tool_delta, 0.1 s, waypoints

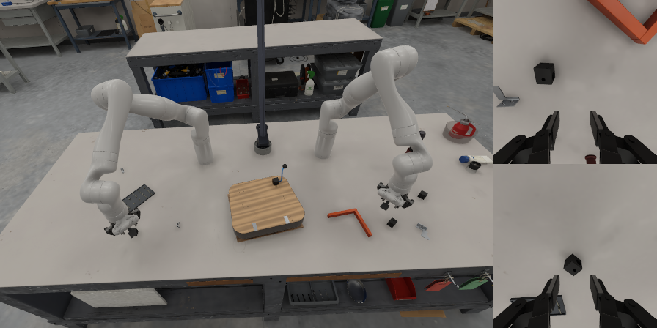R -528 848 508, -19 97 18, -70 0 -71, 45. L 570 849 600, 24 95 21, -68 1 74, 45. Camera 929, -3 71 71, 100 5 0

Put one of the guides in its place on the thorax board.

R500500500500500499500 L543471491501481502500
